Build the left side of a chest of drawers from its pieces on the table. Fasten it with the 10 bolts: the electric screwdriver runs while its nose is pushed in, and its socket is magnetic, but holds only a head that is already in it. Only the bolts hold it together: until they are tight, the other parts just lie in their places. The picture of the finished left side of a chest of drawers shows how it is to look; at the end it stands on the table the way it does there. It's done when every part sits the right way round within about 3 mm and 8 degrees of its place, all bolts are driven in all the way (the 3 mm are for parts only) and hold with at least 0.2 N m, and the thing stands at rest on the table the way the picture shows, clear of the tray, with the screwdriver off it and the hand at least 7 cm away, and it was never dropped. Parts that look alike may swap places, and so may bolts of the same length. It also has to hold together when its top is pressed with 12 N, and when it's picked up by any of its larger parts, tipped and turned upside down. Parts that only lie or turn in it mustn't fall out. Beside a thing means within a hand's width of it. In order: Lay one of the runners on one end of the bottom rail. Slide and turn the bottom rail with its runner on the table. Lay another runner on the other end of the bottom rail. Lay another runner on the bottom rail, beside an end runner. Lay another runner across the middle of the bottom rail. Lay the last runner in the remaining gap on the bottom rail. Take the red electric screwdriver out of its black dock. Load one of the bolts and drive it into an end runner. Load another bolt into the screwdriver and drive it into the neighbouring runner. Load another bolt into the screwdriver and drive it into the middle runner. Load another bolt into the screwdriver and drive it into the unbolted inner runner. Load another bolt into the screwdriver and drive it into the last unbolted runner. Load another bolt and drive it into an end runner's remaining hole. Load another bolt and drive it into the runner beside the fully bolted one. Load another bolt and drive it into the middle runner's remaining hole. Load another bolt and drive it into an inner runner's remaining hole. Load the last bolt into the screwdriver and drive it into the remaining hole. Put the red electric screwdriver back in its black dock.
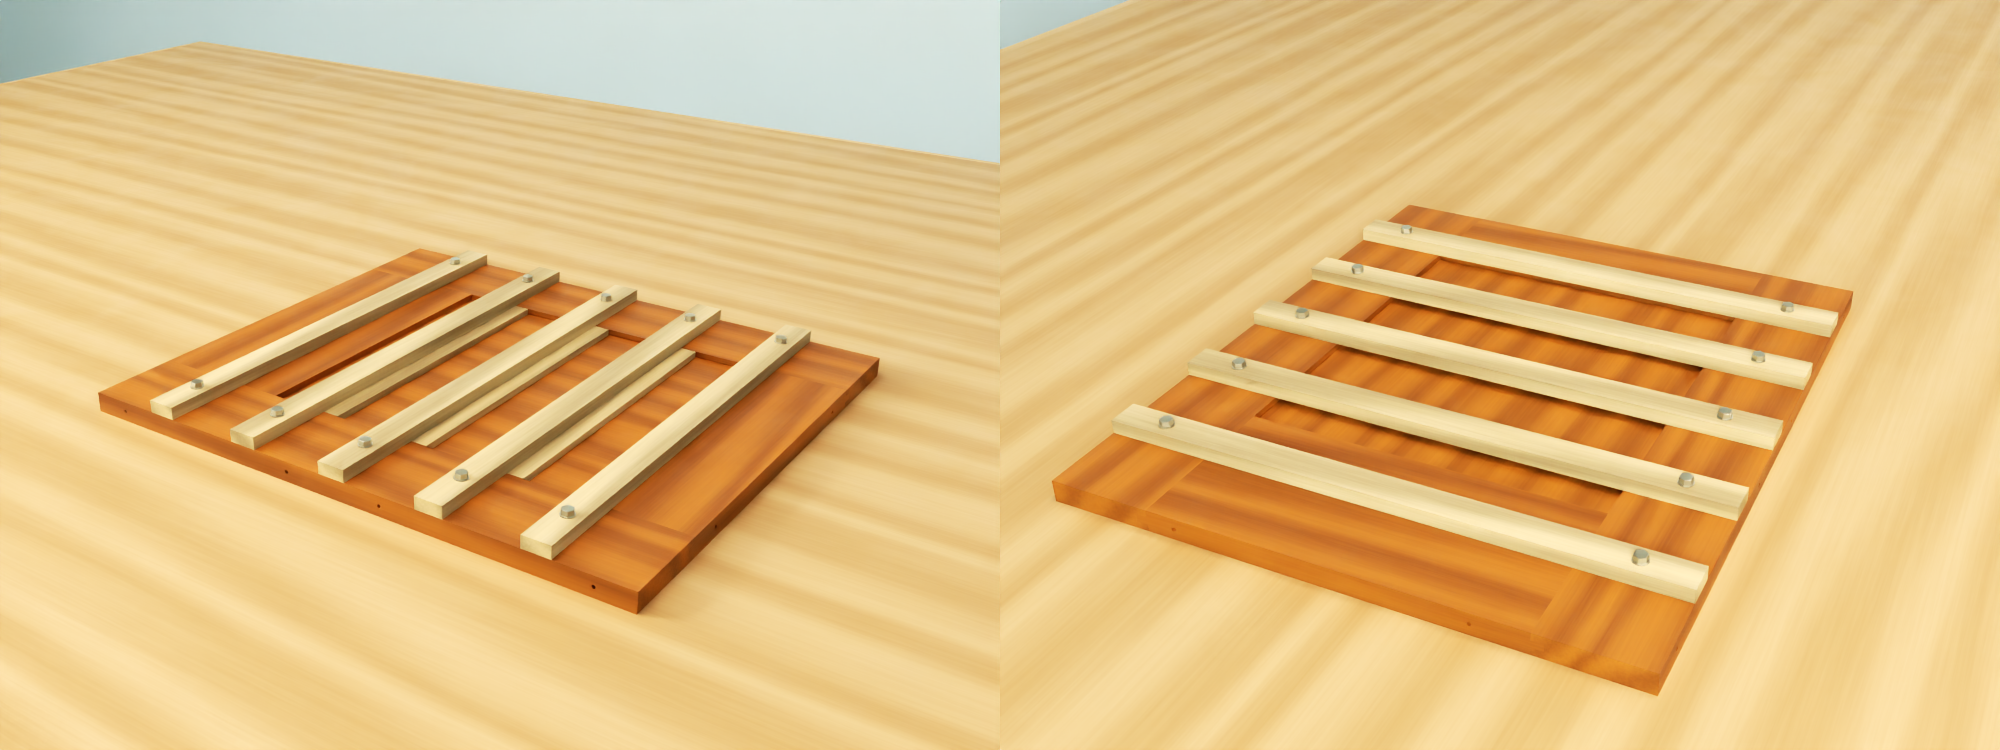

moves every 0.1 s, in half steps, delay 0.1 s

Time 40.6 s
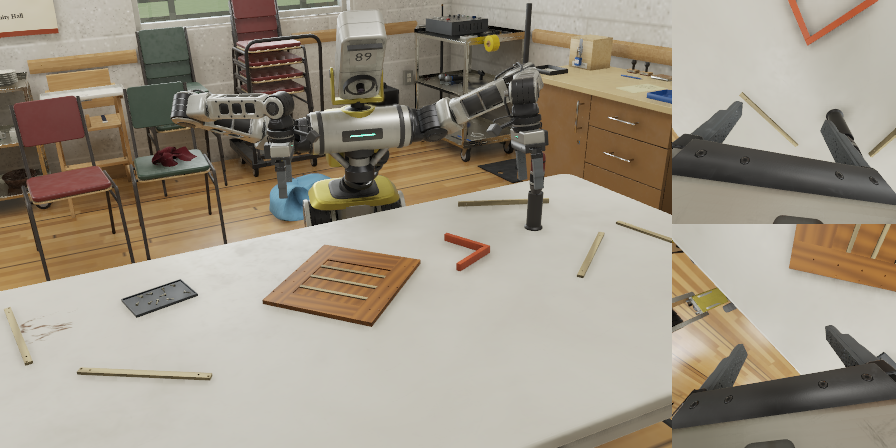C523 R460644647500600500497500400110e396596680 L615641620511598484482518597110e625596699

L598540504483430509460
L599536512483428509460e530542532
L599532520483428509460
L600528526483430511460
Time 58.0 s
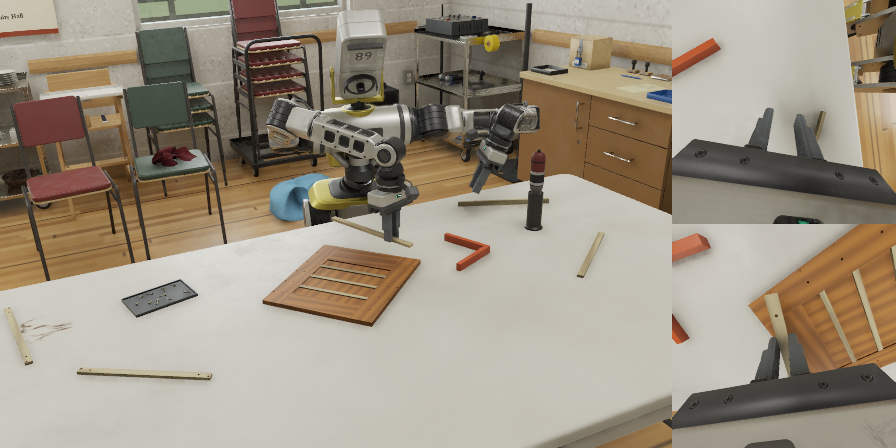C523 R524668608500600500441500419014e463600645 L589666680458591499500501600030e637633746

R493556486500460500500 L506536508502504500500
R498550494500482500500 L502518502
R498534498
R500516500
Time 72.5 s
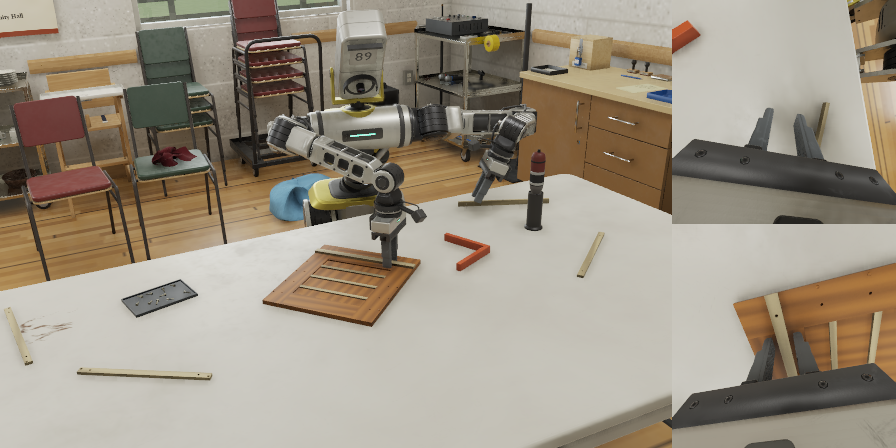C523 R523680606500600499457500410028e464607643 L589671681458591501502500600030e637634748

R492452496 L525470513
R471440486 L540462528
R448440473502500500540 L553464543
R426454462502500500540 L559478557
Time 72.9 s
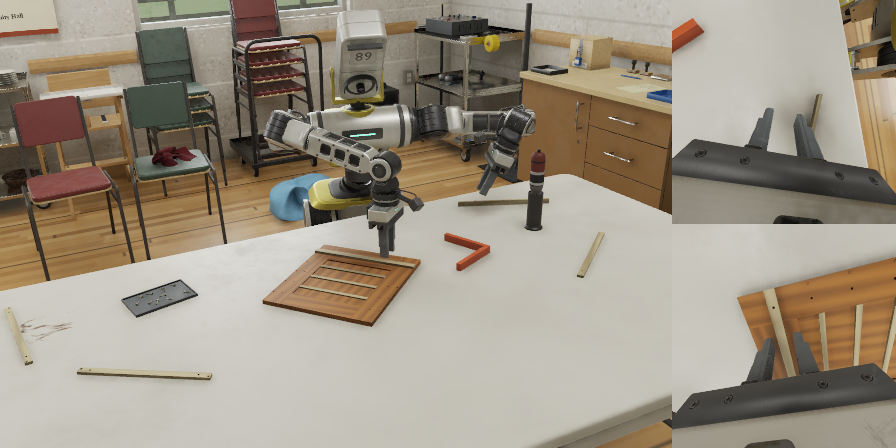C523 R519670603500600499457500410028e459602644 L596664686458591500502500600030e635638753

R413476455500500502540e452490503 L560498561e472520562
R413500455500500502516 L549524553e470502564
R428516462 L539540542e473490556
R457532479 L521540523e482482539
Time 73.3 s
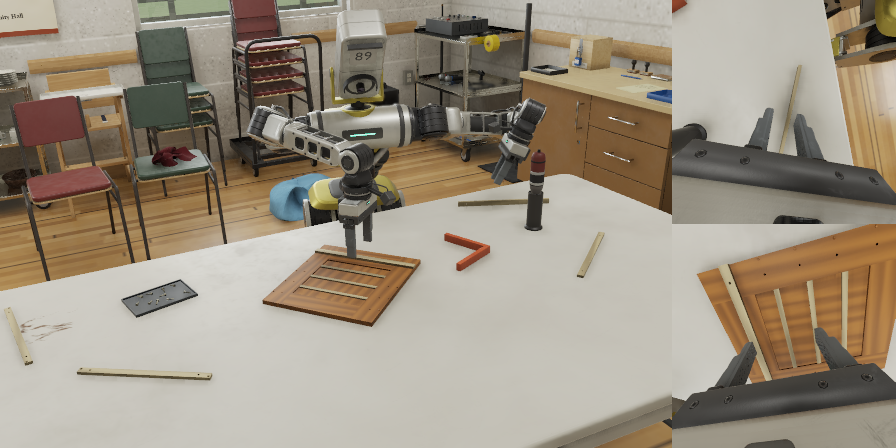C523 R501666594500600500457500410082e449602644 L608666698458591500502500600030e628640767

R486536493 L506532508
R498522500 L500518502
R500508500 L500506500
hold
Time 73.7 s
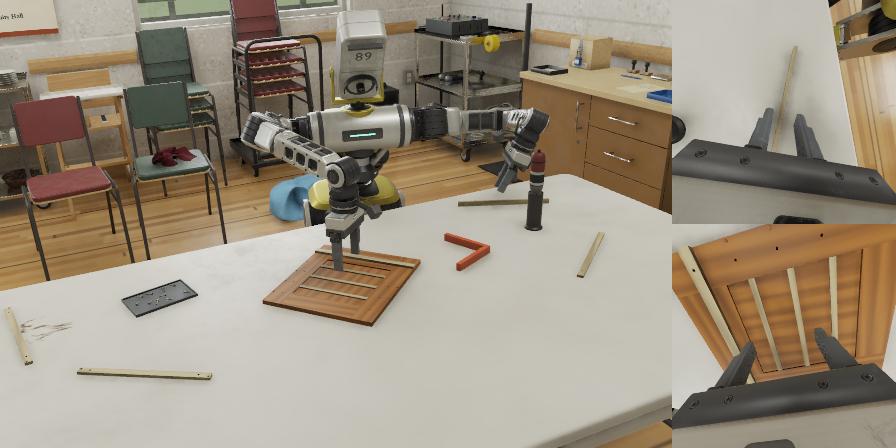C523 R498671592500600500457500410082e448605643 L610671700458591501502500600030e627638769

hold
hold
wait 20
R500510500
R500524500
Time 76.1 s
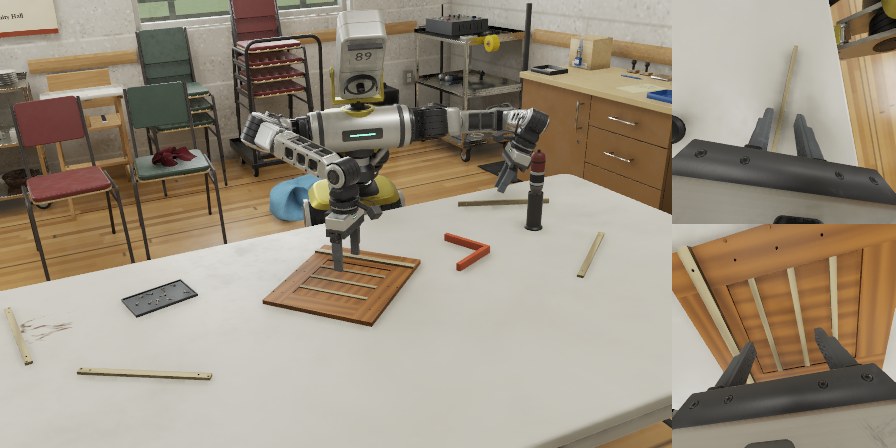C523 R498672592500600500457500410082e448605643 L610671700458591501502500600030e627638769

R500534500
R500534498
R500532500
R500526500
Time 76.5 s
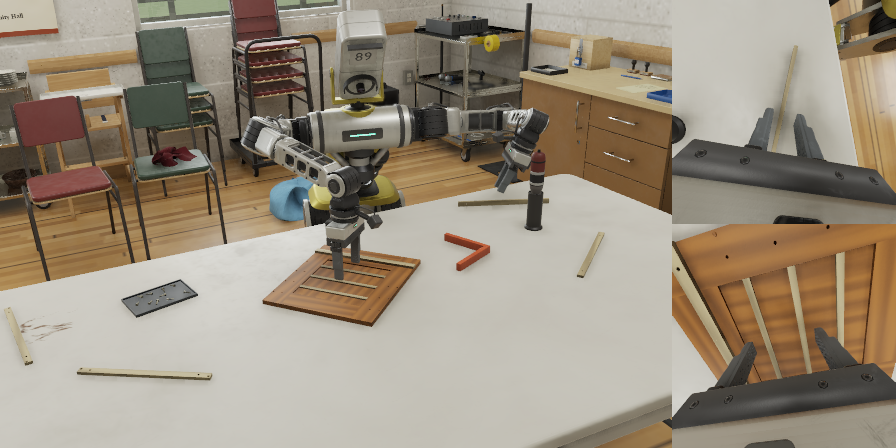C523 R498679592500600500457500410082e448609642 L610671700458591501502500600030e627638769

R500516500500502500500
hold
hold
R500502500500500500460
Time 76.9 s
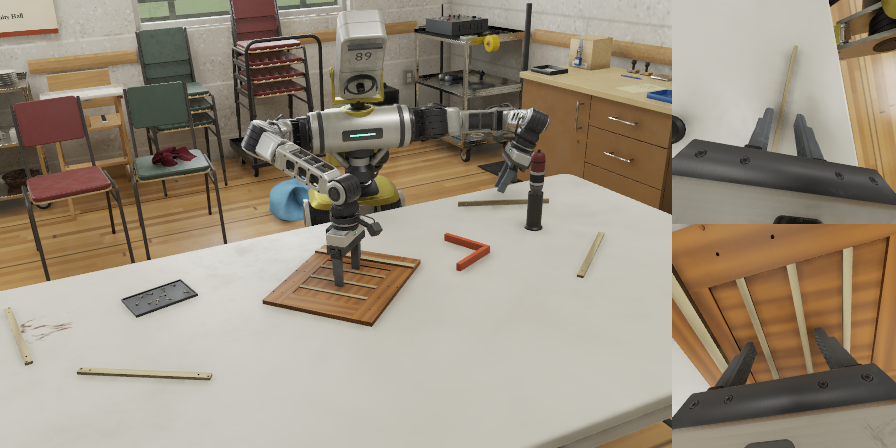C523 R498681592500600500456500410082e448609642 L610671700458591501502500600030e627638769

R500502500500500500460
R500502500500500500460
R500502500500500500490
R500502500500500500490
R500502500500500500490
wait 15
R502502504502506500500
R503500512502518500500
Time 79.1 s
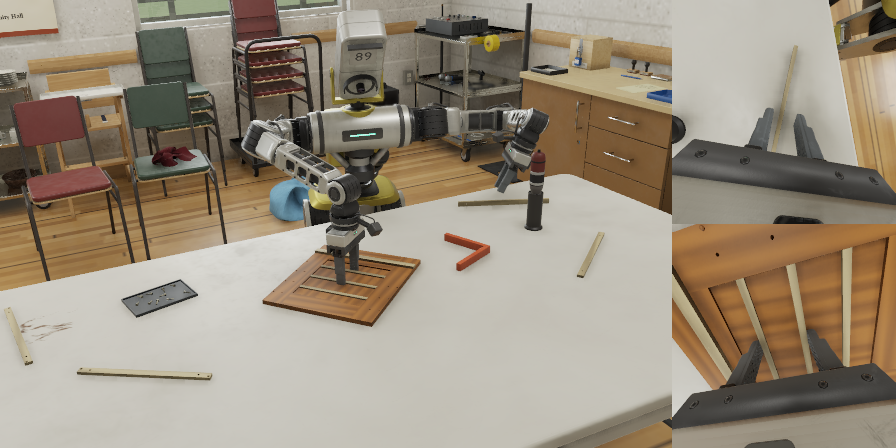C523 R498681592500600500455500411063e448609642 L610671700458591501502500600030e627638769

R506500526500534500500
R504500534500548500500
R504500538502556500500e490474509
R504500540502560500500
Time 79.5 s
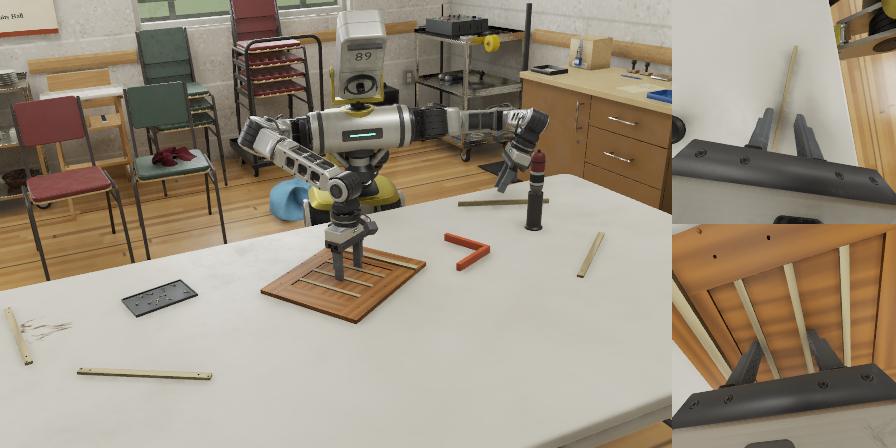C523 R499681598500600500432500426064e446605643 L610671700458591501502500600030e627638769

R505500542500562500500
R505500542500562500500
R506500540502560500500
R504500536502554502500e494488506
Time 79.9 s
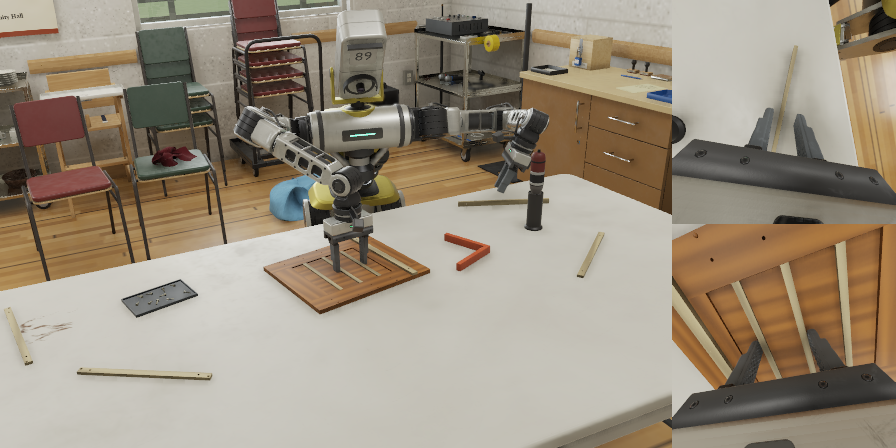C523 R500681607500600500408500461064e444600645 L610671700458591501502500600030e627638769

R504498528502544500500
R501498520500534500500
R501498514500522500500
hold
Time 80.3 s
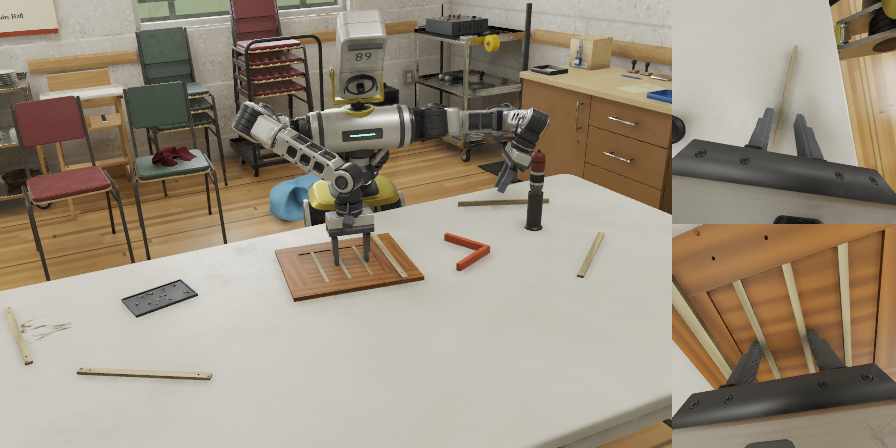C523 R500681612500600500401500484063e443598646 L610671700458591501502500600030e627638769

hold
R500498498500504500500
hold
hold
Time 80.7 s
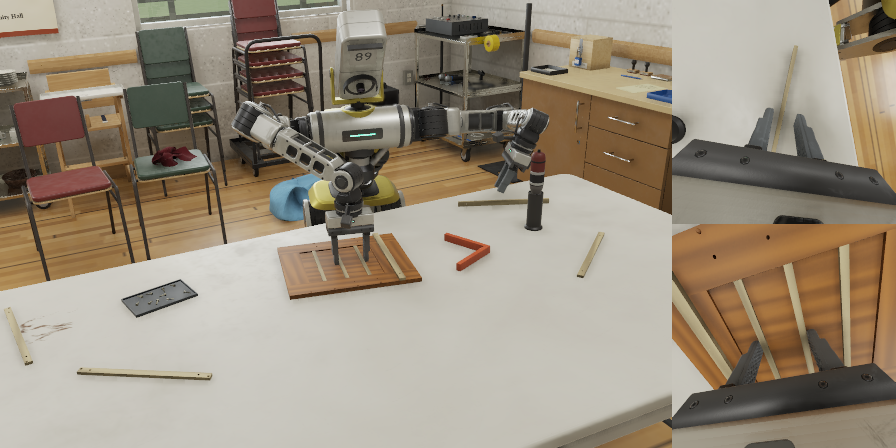C523 R500681612500600500401500485063e443598646 L610671700458591501502500600030e627638769

hold
hold
hold
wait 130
R500500500500502500519
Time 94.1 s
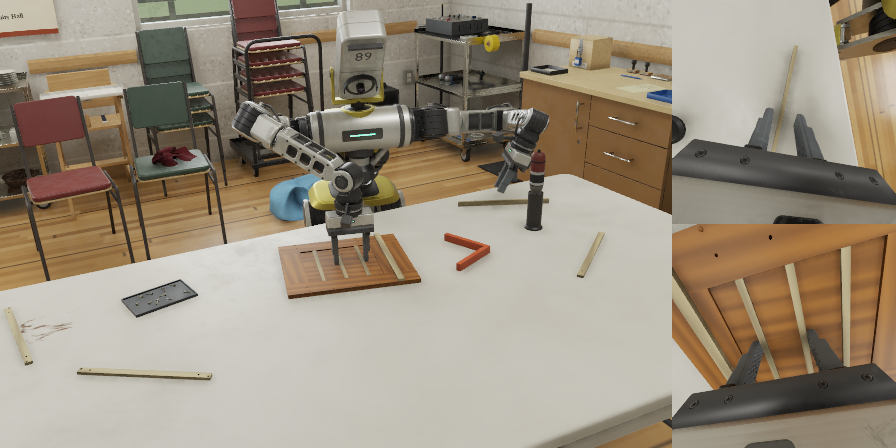C523 R500681612500600500401500485063e443598646 L610671700458591501502500600030e627638769

hold
hold
R500500500500500500500
R500494500 L502504500
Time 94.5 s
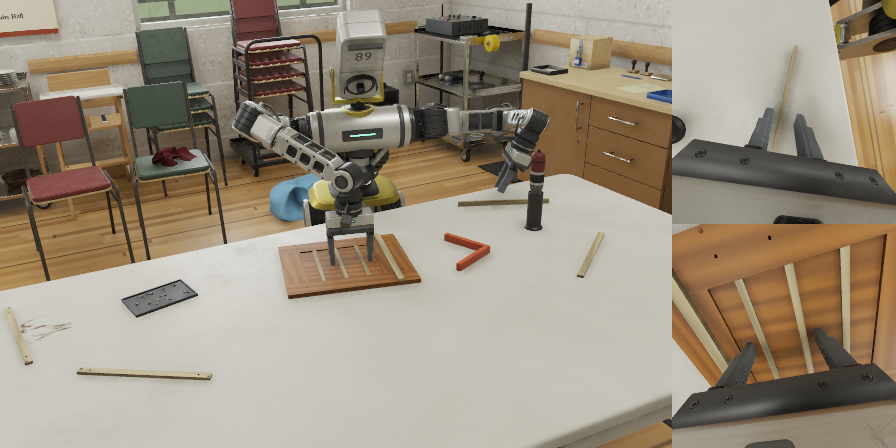C523 R500681612500600500401500486082e443598646 L610671700458591501502500600030e627638769

R500476500 L504518500
R500454500 L506530500
R500430502 L506534498
R500422502 L506532498
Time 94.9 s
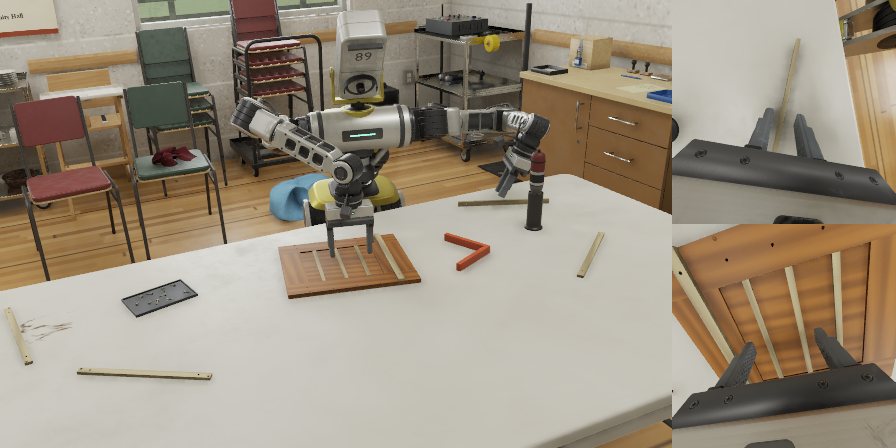C523 R500671612500600500401500486082e442594648 L611677699458591501502500600030e627638770

R500436500 L504526498
R500460500 L502518500
R500480500 L500510500
hold
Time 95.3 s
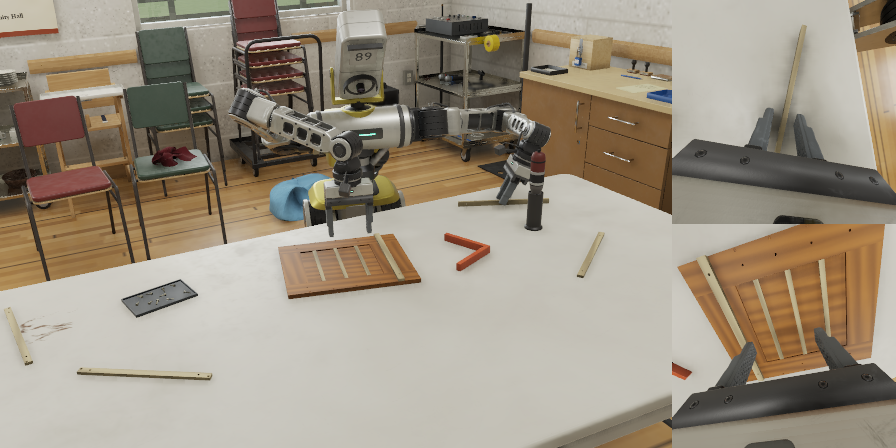C523 R500661612500600500401500486082e441591650 L611681699458591501502500600030e627637770

hold
L500500500500502500470
hold
L500500500500500500500
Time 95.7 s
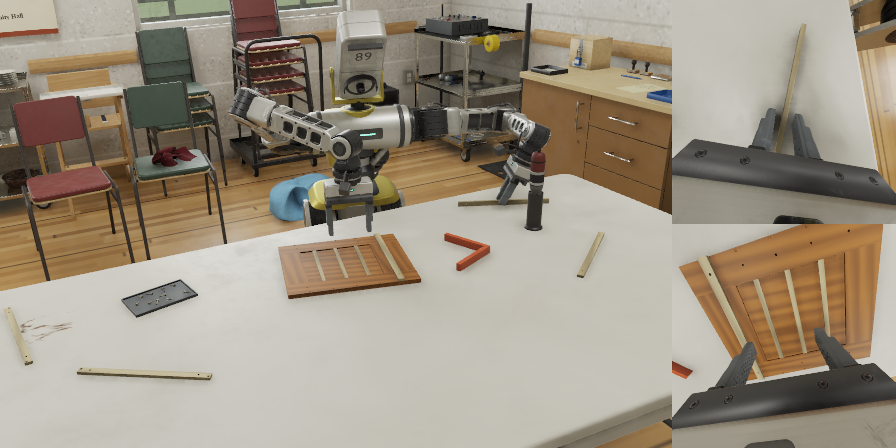C523 R500661612500600500401500486082e441591650 L611681699458591501503500600005e627637770

hold
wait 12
L500498500
L498482500500502500500
L496462498498508502500
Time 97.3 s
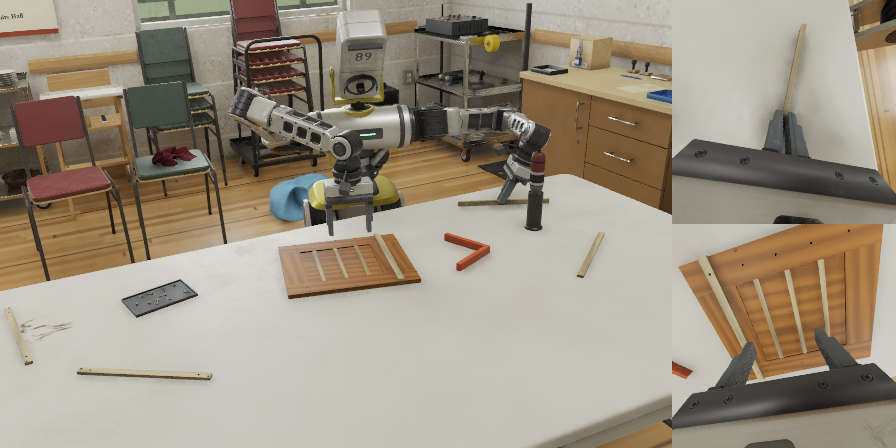C523 R500661612500600500401500486082e441591650 L611679699458591501503500600006e627637770

L473452488496518504500
L448452471494528508500
L427460460493536510500
L415470453489538513500
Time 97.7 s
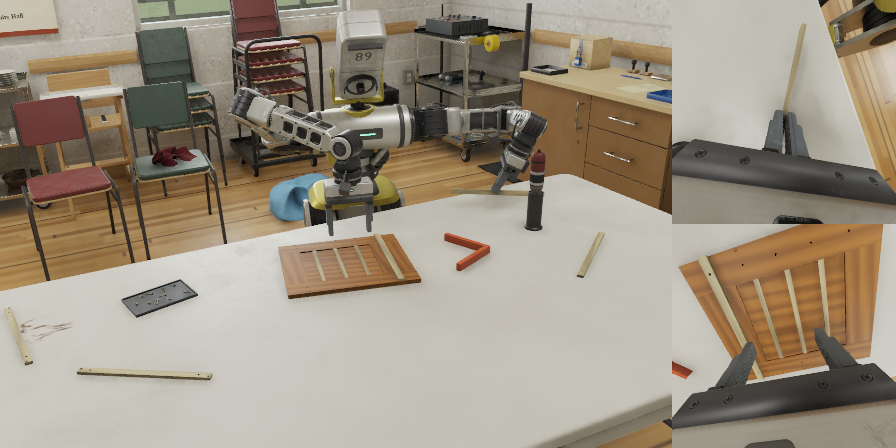C523 R500661612500600500401500486082e441591650 L599669692454588507526506596006e632634761

L411476451489538515500
L411478451489538515500
R502490502502500496500 L411476451487538515500
R504478506501500490500 L411474451485536517500
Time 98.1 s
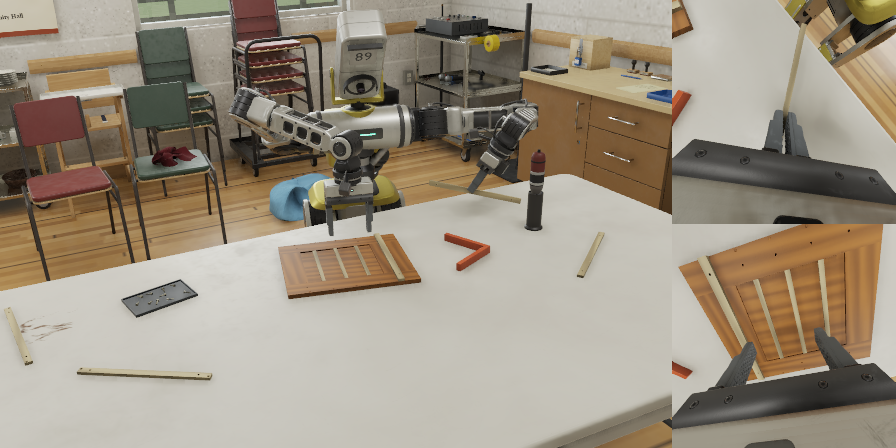C523 R500661612501600501401501486082e440591651 L582664683449585513549516586006e638628741

R509460512503500482500 L411470451485536519500
R513446517504500474460 L413468449485536519500
R513436519504500470460 L415464451485534517500e488460399
R513430523504500468462 L417460453485532519500
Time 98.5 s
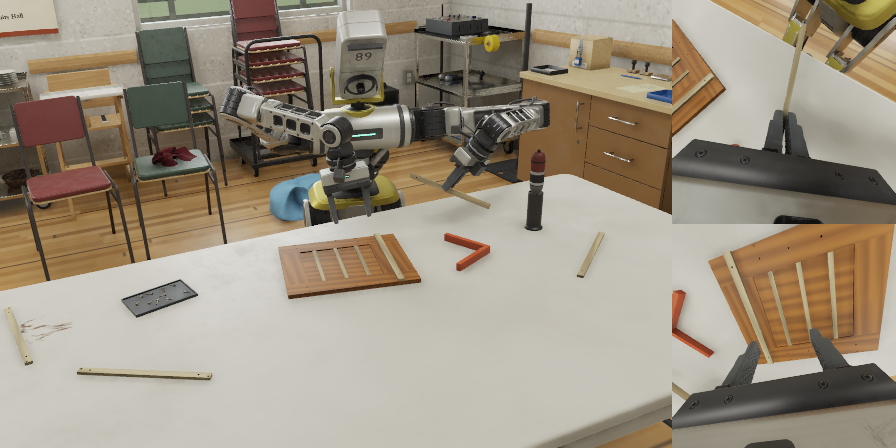C523 R503648616522598503403522486042e432590654 L560656671442579520569534564006e638621718

R516426525504500468500 L419454453483532519500
R515426523504500466500 L419450453483530519500
R515426523506500466500 L423446457485528519500
R515424523506500468500 L425442458485528519500
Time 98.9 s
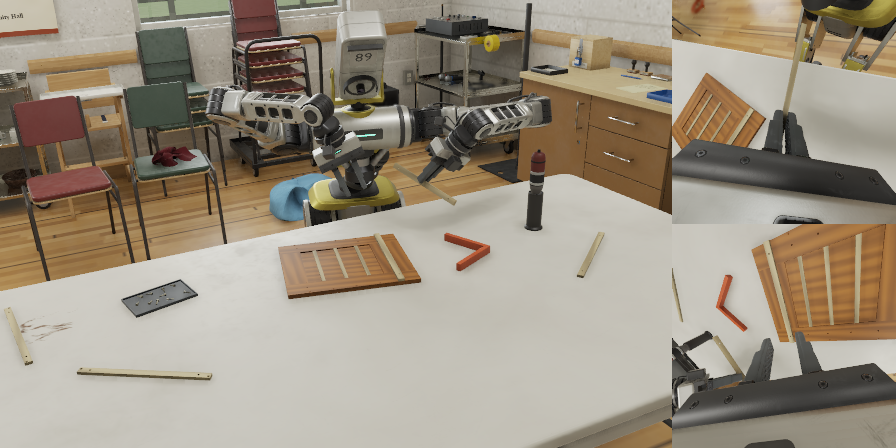C523 R506633621543590506411543487032e423591658 L545646662437574525575549545006e631614698

R515424523504500468500 L427438458483528519500e454474429
R515426523504500468500 L429436460483526519500
R525440523506500468500 L432436462483524519500
R537462522504500472500 L434440464485524519500
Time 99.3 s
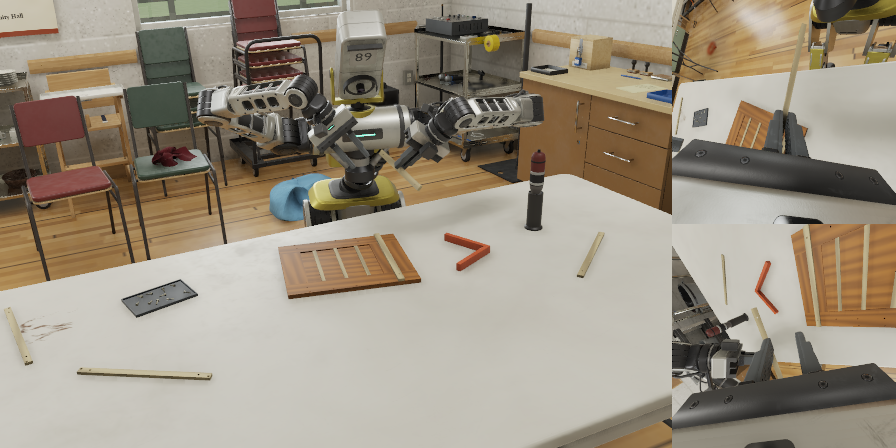C523 R510618626563577509424564489032e417592660 L529632653433568530574563522006e620609683

R541492516503500482500e500504496 L446452469489518515500
R539518512502500492500 L463466480491512511500
R532528506 L479480489494506506500
R522522503
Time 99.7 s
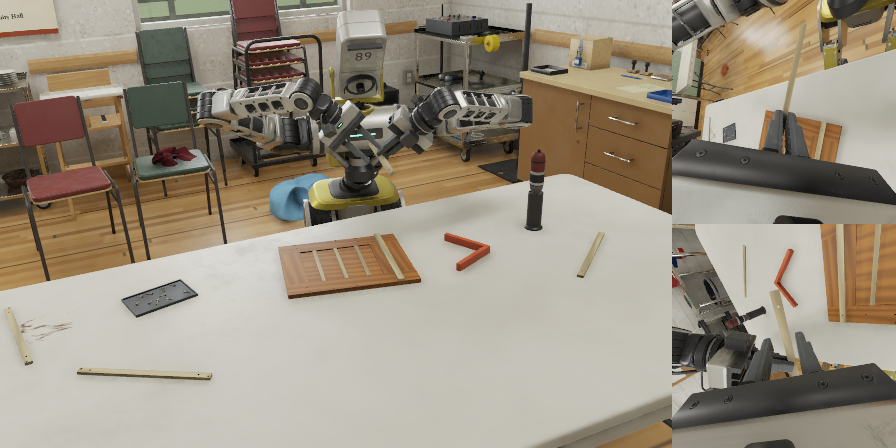C523 R519620629570571510430570490032e418593659 L520624648431565533570570510006e612608675

R512512501 L500500498500500502500
L502500500
hold
hold
